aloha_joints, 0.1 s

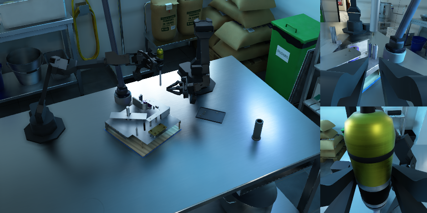R joints 70 22 64 49 35 127, 193 161 339, -12 94 -32, 99 13 1, 34. L joints 22 3 139 80 85 40, 212 194 153, -44 -88 -18, -89 45 2, 13. Camera 1635 -504 1308, -71 32 -63, 42 91 -1
[0.382, 0.047, 2.420, 1.390, 1.480, 0.690, 0.19, 1.226, 0.386, 1.114, 0.848, 0.617, 2.220, 0.52]

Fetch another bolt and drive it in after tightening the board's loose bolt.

[0.325, 0.023, 2.396, 1.265, 1.471, 0.784, 0.19, 1.215, 0.387, 1.107, 0.841, 0.631, 2.230, 0.44]
